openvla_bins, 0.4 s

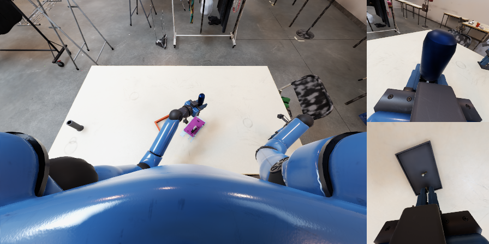R 629 98 839, 0 45 89, -88 42 -22, 8. L 121 -118 775, 72 -39 58, 65 68 -34, 35. Base. Head 0 63. Camera 821, 0 -45 -89

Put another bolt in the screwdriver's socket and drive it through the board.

128 130 135 129 128 128 63 128 128 128 128 128 128 2 128 128 128 128 128
